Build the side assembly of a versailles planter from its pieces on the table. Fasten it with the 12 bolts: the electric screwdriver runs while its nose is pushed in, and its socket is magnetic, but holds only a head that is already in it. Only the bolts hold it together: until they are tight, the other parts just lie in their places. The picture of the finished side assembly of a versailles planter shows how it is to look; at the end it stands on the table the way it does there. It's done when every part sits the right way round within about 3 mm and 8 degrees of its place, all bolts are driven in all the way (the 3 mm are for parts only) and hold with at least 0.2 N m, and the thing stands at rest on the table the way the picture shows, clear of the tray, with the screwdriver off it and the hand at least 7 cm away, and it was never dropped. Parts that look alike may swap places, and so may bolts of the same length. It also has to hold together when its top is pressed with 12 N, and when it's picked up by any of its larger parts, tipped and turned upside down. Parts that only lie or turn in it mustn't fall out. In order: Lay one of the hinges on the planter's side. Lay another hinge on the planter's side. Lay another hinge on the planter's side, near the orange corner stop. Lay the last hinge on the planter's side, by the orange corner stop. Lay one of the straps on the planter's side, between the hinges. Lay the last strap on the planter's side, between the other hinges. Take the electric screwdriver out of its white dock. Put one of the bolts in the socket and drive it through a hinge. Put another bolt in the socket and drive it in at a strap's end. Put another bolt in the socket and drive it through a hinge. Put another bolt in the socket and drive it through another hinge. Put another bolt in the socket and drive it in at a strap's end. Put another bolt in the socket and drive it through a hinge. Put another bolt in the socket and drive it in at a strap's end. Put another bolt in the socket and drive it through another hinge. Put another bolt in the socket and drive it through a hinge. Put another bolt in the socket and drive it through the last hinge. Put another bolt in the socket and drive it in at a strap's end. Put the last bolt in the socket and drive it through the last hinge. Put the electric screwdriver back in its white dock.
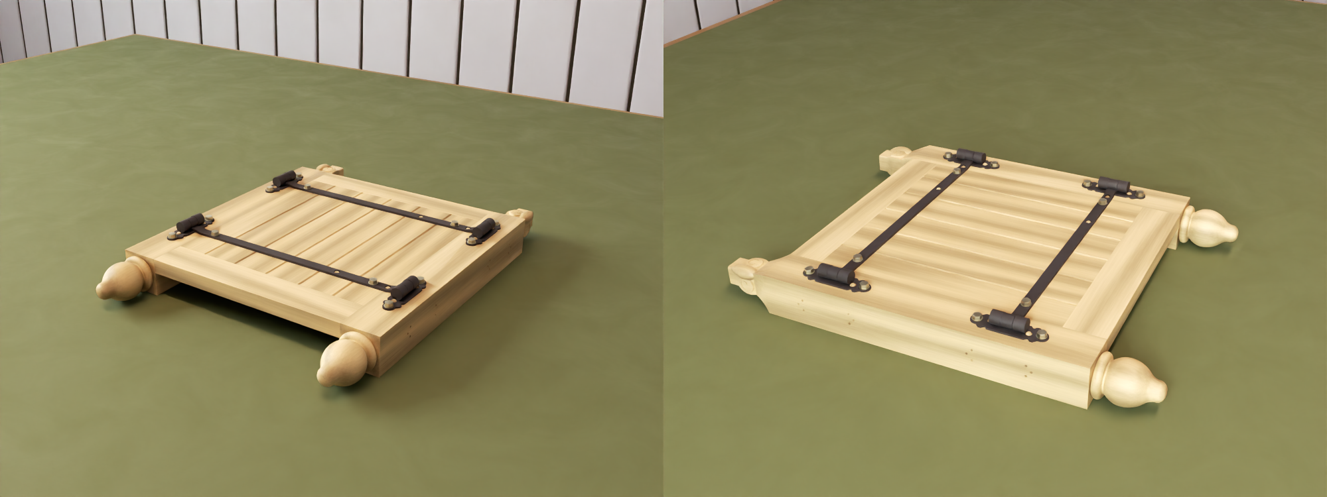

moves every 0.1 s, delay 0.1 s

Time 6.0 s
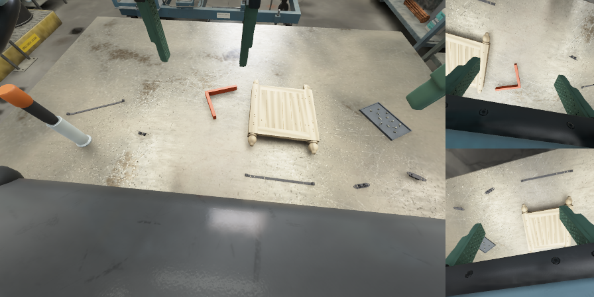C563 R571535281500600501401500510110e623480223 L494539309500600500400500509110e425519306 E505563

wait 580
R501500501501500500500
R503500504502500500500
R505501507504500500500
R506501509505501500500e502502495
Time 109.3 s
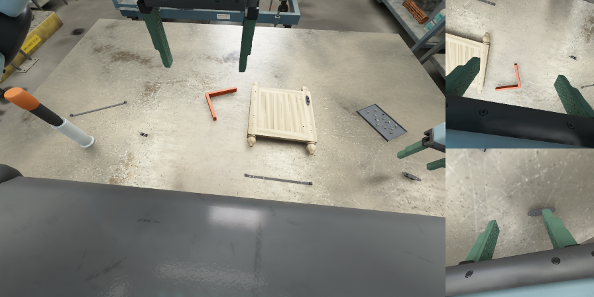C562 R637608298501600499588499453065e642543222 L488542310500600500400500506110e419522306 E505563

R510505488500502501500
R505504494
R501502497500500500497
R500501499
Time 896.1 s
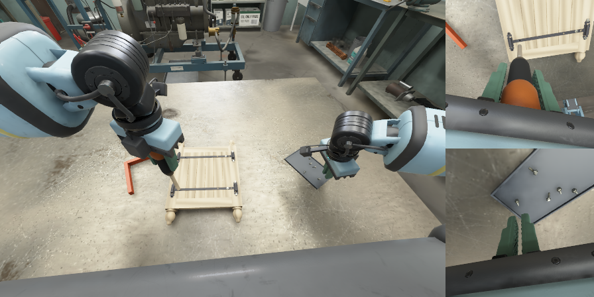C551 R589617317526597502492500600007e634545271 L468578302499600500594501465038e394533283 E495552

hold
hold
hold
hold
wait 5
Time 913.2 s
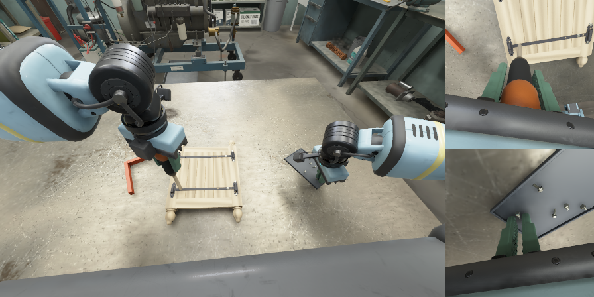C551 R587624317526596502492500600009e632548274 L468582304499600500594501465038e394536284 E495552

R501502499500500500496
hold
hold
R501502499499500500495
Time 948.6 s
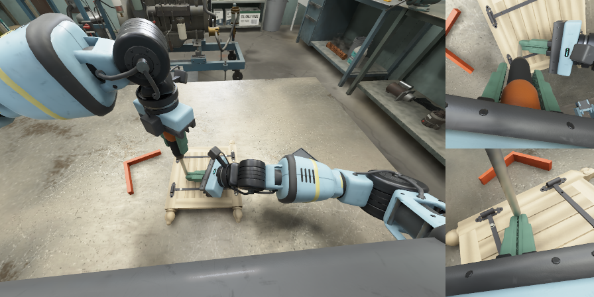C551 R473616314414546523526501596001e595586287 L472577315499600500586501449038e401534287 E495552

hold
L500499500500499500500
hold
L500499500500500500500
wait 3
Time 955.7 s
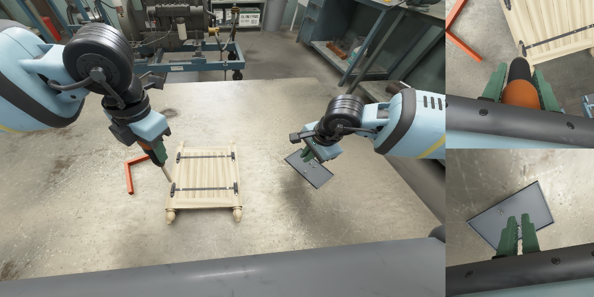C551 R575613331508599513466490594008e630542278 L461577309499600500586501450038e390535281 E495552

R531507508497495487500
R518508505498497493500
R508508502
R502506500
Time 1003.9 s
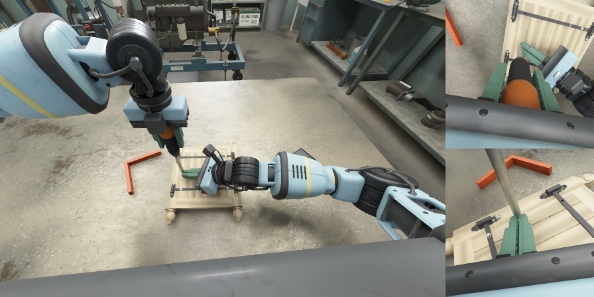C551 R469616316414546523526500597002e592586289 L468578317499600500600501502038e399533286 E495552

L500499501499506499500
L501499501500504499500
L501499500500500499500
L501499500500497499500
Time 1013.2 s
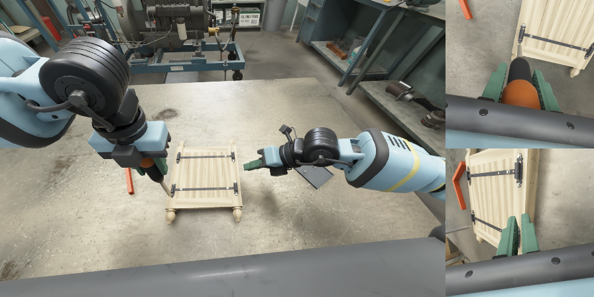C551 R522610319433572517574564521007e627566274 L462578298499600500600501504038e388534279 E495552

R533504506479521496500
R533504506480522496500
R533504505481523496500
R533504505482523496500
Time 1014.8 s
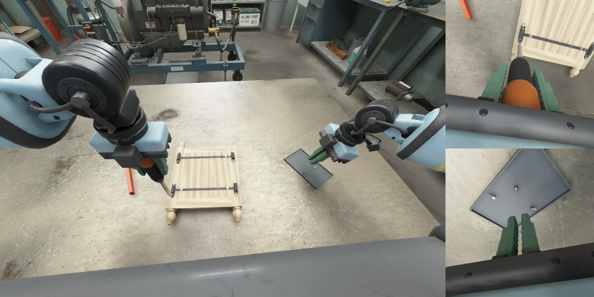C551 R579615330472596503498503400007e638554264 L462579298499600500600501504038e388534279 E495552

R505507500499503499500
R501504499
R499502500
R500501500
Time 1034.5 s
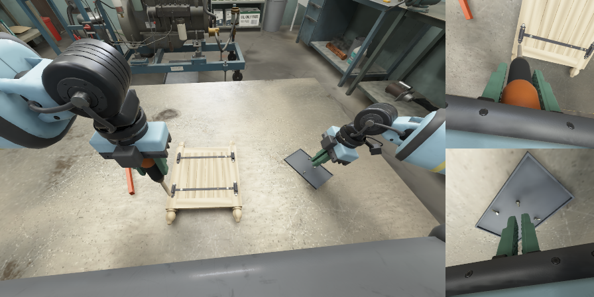C551 R582619330474597503491500400007e638554264 L462579298499600500600501504038e388534279 E495552

hold
hold
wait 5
R500503500500501500500 L500501501
R499507500500503500500 L500505502
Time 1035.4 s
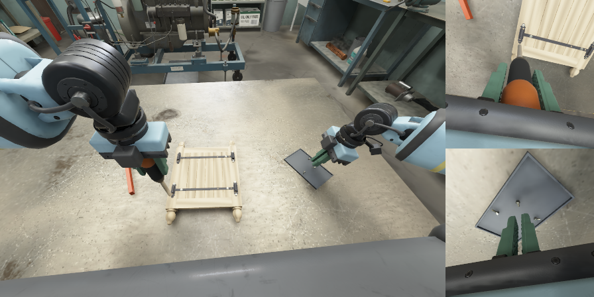C551 R582619330474597503491500400007e638554264 L462579298499600500600501504038e388534279 E495552

R499512500500505500500 L499507502
R500515500500506500500 L499507502
R500513499500505500500 L499505502
R500508498 L500503501
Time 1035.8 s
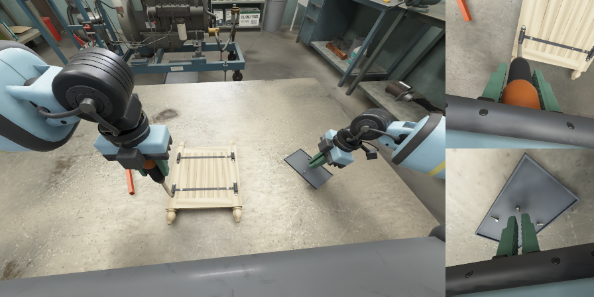C551 R582623330474597504484500401007e637556264 L462581299499600500600501504038e388536279 E495552

R500504499 L500501500
R501502500 L500501499
R500502500
hold
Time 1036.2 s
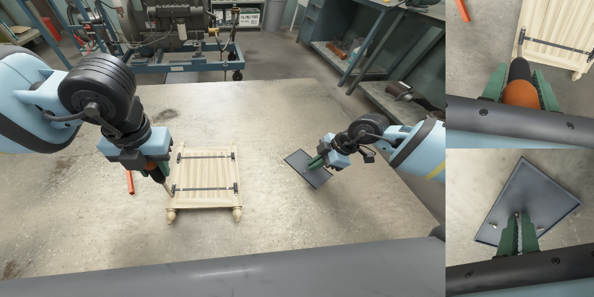C551 R582625330474597505482500402007e637557264 L462583299499600500600501504038e388536279 E495552

hold
hold
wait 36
R500502500500500500503
R500502500500500500503
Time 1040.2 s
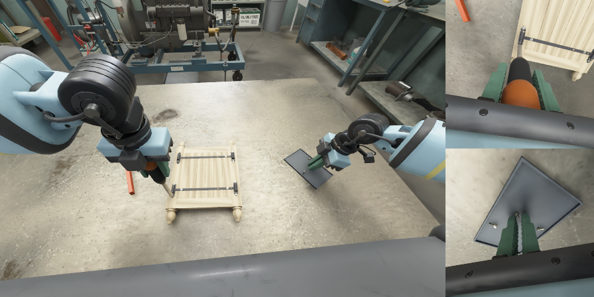C551 R582625330474597505482500402008e637557264 L462583299499600500600501504038e388536279 E495552

R500502500499500500497
hold
hold
R500502500501500500495
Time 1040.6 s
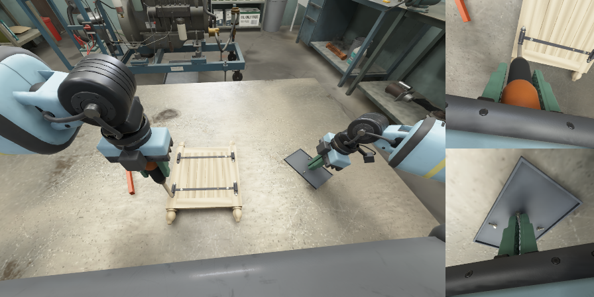C551 R582625330474597504482499402004e637557264 L462583299499600500600501504038e388537279 E495552

hold
hold
hold
hold
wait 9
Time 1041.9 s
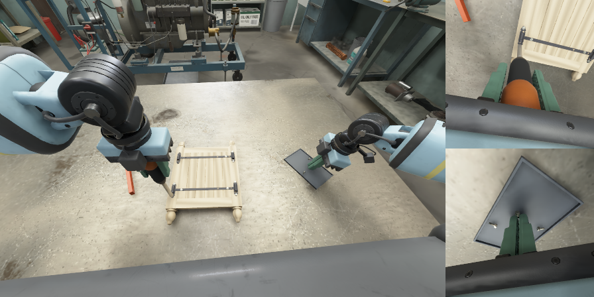C551 R582625330474597505482500402002e637557264 L462583299499600500600501504038e388536279 E495552

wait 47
R501501500
R501496500 L500500500
R499490499500499500500 L500501500
R495483498501495501500 L501503500
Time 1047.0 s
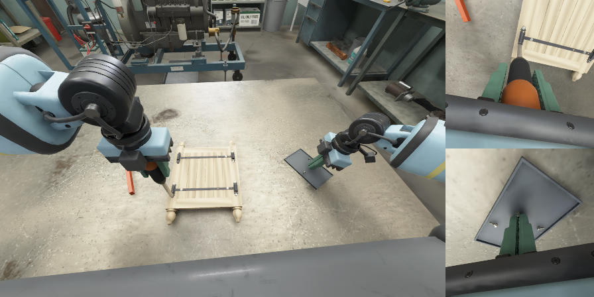C551 R582624330474597505482500402002e637556264 L462583299499600500600501504038e388537279 E495552

R489482497503489502500 L500505500
R481486494505481504500 L500506500
R475491492507476505500 L500508500
R472496491509473506500 L500509500
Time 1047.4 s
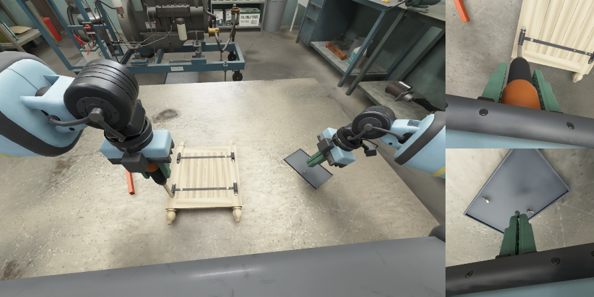C551 R575618328469595505503506400002e638555263 L462585299499600500600501504038e388537279 E495552

R470498491510472507500 L501510500
R470498492511472507500 L501511501
R470498492512472506500 L500512501
R470498491513472506500
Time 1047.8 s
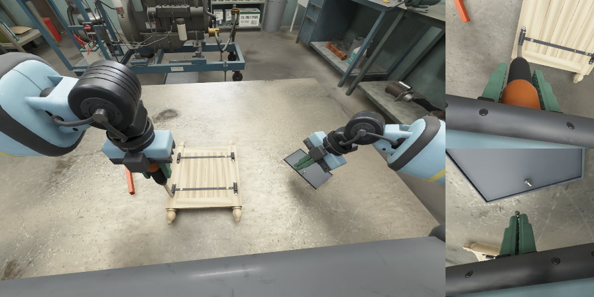C551 R563616324459591504543523413002e637557265 L462585300498600500600502504038e388538280 E495552

R469497491514473507500e498503505
R470497491514474507500 Le497504499
R471497491515474506500
R471497492516474506500
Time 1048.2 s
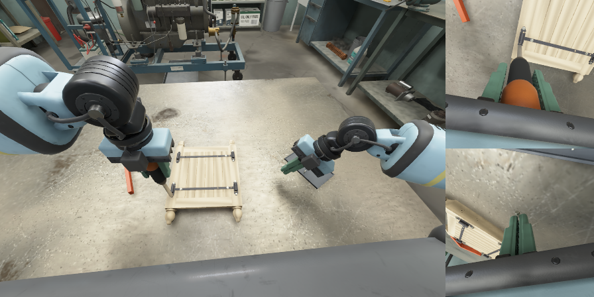C551 R549613318448586504570545444002e636557266 L462583299498600500600502504038e388536280 E495552

R470498492516475507500 L500511500
R469497493517475507500
R468496493518475507500
R469495491519476507500
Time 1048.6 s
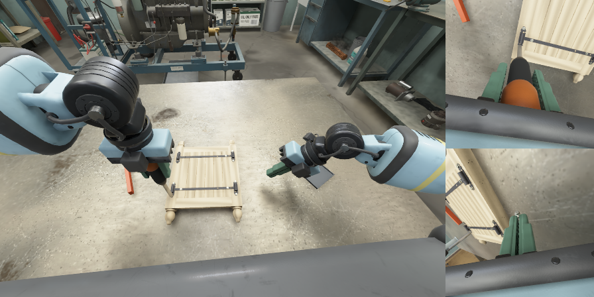C551 R536612314439579503578561488002e633561269 L462584299498600500600502504038e388536280 E495552

R470494490519477507500
R470494491520478507500
R470495492520479507500e491507508
R470496491521479507500
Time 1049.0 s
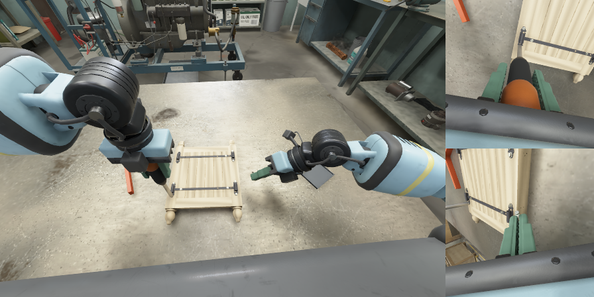C551 R523610310430571502568566534002e629566272 L462584299498600500600502504038e388536280 E495552

R470497490522479507500
R470498490523480507500
R471497492523481507500
R470497492523481507500
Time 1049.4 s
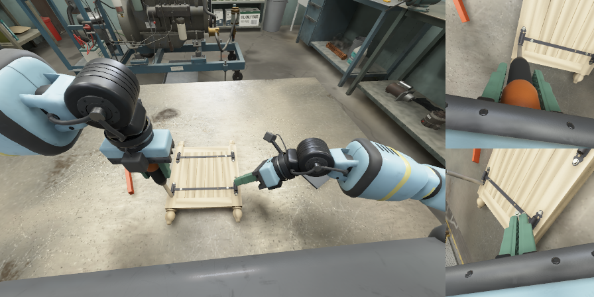C551 R510609305422563502544553573002e624571275 L462584299498600500600502504038e388536280 E495552

R470497493524482507500
R470496493525483507500e485509509
R470496492524484507500
R471499492522486507500
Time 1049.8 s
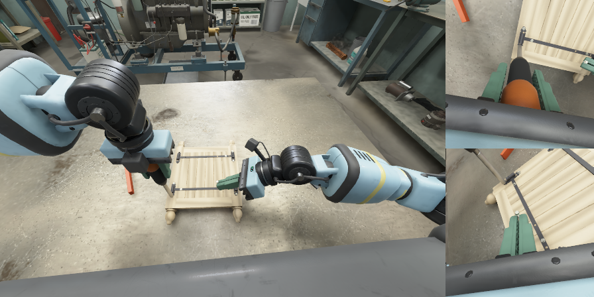C551 R497607302415553501516524596002e618576279 L462584299498600500600502504038e388536280 E495552

R472503492518489506500
R471507496511493503500
R471511500506497501500
R471513501
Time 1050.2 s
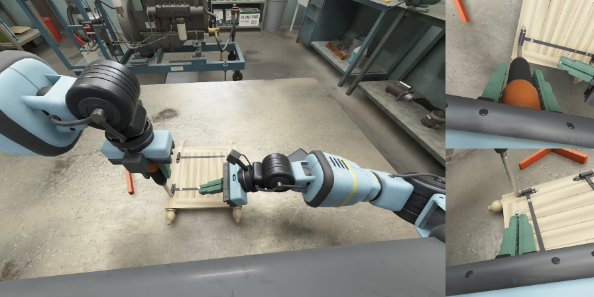C551 R484610299412547500501502600002e609582283 L462585299498600500600502504038e388536280 E495552

R474514501
R480513501500500500500e481508505
R487511501
R494508500
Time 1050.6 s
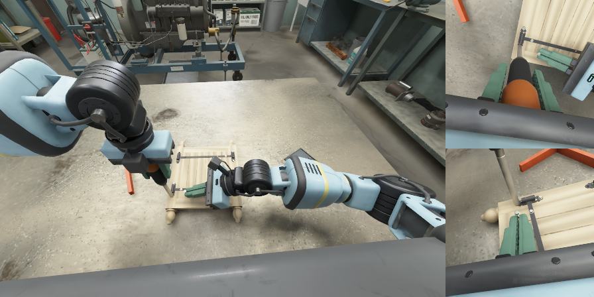C551 R474615299412547500500500600002e598588285 L462585299499600500600501504038e388536279 E495552

R499506499
R501504500
hold
hold
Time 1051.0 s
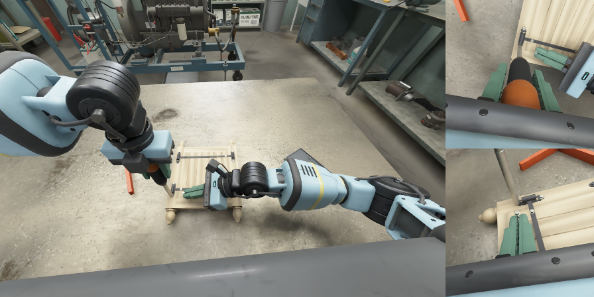C551 R473617299411546500500500600002e597589285 L462585299499600500600501505038e388536279 E495552

hold
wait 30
L500505500
L500501500
L500492500
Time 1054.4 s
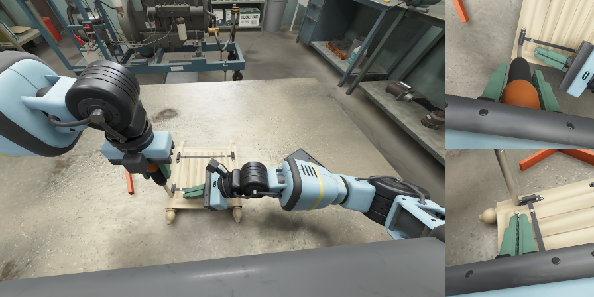C551 R473617299411546500500500600002e597589285 L462585299499600500600501504038e388536279 E495552

L500484501
L504481500
L510481499
L515485499
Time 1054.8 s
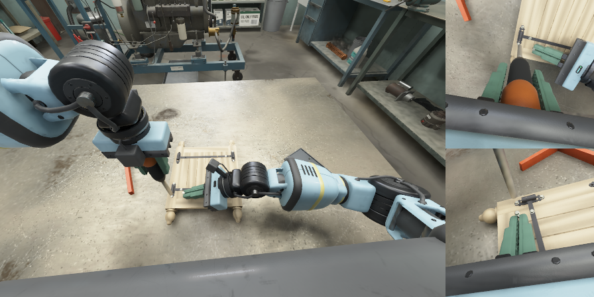C551 R473617299411546500500500600002e597589285 L463578299499600500600501504038e389534279 E495552

L518488499
L517491499
L512494500
L506497500
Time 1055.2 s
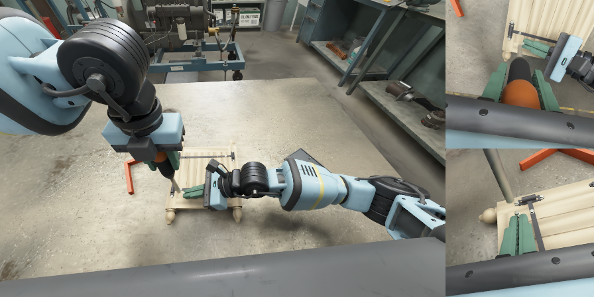C551 R473617299411546500500500600002e597589285 L470574298499600500600501504038e395530284 E495552

L502498500
hold
hold
hold
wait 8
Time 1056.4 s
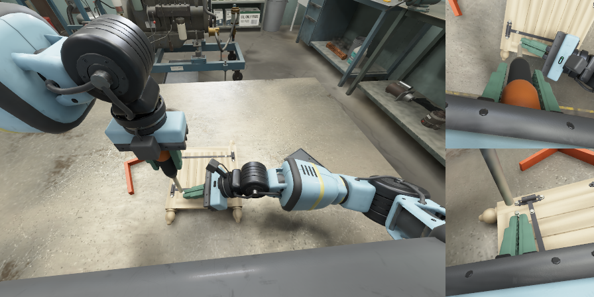C551 R473617299411546500500500600002e597589285 L471573298499600500600501504038e396530284 E495552

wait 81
L500500500500499500500
L500502501500494500500
L501505503500489500500
L501507503500486500500
L501508503500486500500
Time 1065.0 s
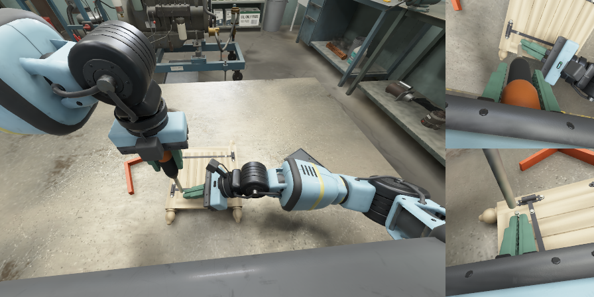C551 R473617299411546500500500600002e597589285 L471575299499600500599501515038e397530285 E495552

L501506502500491500500
L500503501
L500501500500502500500
L500501499500504500500
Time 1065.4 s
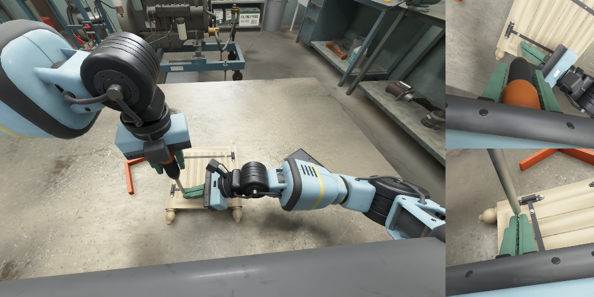C551 R473617299411546500500500600002e597589285 L472577300499600500597501526038e397532285 E495552

L500501499500505500500
L500500499500507500500
L500500499500507500500
L500500500499506500500
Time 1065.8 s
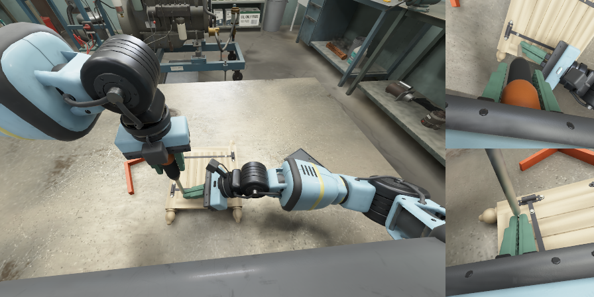C551 R473617299411546500500500600002e597589285 L472578299499600500599501517038e397532285 E495552

L500499500499506500500
L501499501499506500500
L501499501500506500500
L500499501500505499500
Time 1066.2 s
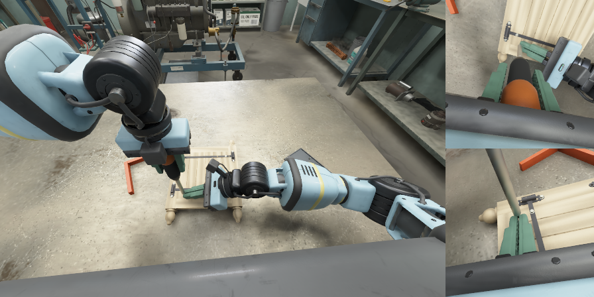C551 R473617299411546500500500600002e597589285 L472578299499600500600501508038e397533285 E495552

L500499500500500499500
L500499500500496499500
L500499500500494500500
L500499500500494499500
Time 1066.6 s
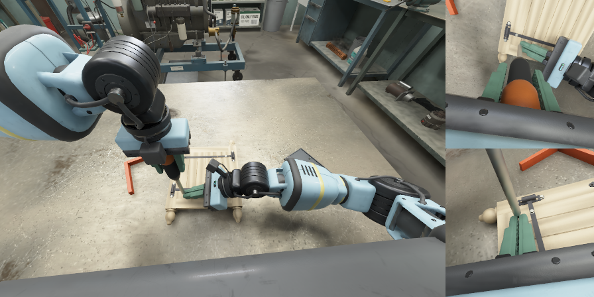C551 R473617299411546500500500600002e597589285 L472578299499600500600501509038e397533285 E495552

L500499500500495499500
hold
hold
L500498500
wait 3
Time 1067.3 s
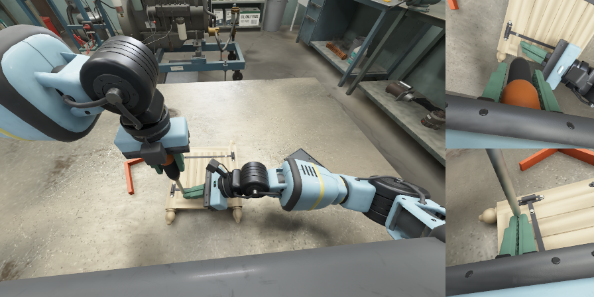C551 R473617299411546500500500600002e597589285 L471578299500600500599500515038e396533285 E495552

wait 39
R501503500500500499514
R501503500500500499507
hold
hold
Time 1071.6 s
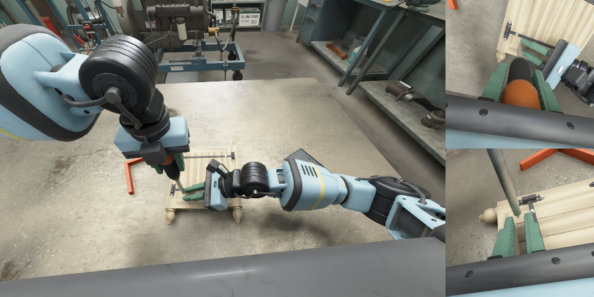C551 R473617299411546500500500600013e597589285 L472578299500600500599500515038e396533284 E495552

hold
L500499500500500501500
hold
L501497500
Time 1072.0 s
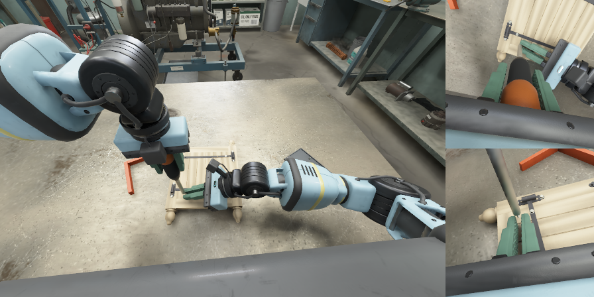C551 R473617299411546500500500600007e597589285 L471578299500600500599500515038e396533285 E495552

R502502500 L500494502
R506500500 L498491507e499492499
R512495501e511494499 L495491514
R522486501 L491494524
